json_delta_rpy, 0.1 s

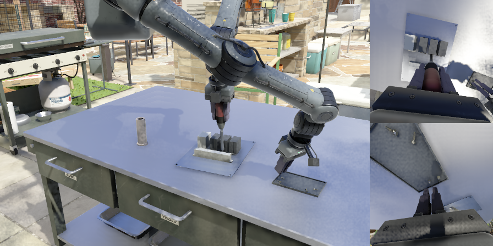R 500 -154 40, -23 35 -91, -84 -55 0, 9. L 313 11 168, 7 16 -98, 91 -42 0, 34. Base. Camera 212 -1180 601, -2 93 -36, 100 1 -3

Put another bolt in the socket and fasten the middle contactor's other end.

{"left": {"position": {"x": 1.3, "y": 3.3, "z": 0.2}, "rotation": {"roll": -1.1, "pitch": 0.4, "yaw": 0.0}, "grip": 0.11}}
